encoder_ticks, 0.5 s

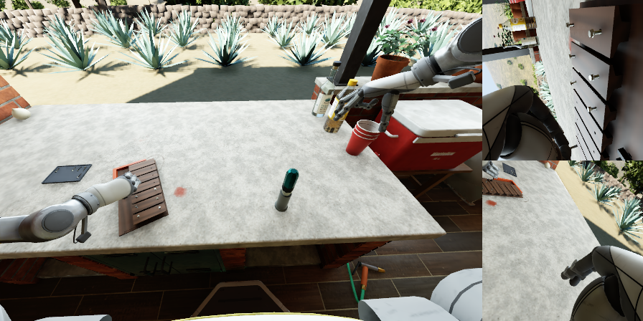R joints 122 101 -112 118 123 -51 -20, 539 -378 281, 0 0 -100, 64 77 0, 104, tips 9 -10 133, 26 112 135, 7 112 136, -11 43 71. L joints 70 99 -123 125 -66 -38 80, 508 398 69, 80 35 -49, -41 91 -2, 0, tips 19 -44 122, 20 -56 124, 7 -47 76, -11 -44 68. Torso joints 609. Base. Camera 134 -3 549, 69 -3 -72, -4 -100 0
3436,3196,768,3391,3450,1463,1822,104,9,-10,133,26,112,135,7,112,136,-11,43,71,2840,3178,654,3469,1302,1613,2955,0,19,-44,122,20,-56,124,7,-47,76,-11,-44,68,609,0,0,2048

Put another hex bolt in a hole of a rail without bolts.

3436,3196,768,3392,3450,1463,1823,103,9,-10,134,26,112,135,7,112,136,-11,43,70,2817,3147,656,3443,1255,1605,2963,0,19,-46,122,20,-54,123,7,-47,76,-11,-44,68,609,0,0,2048
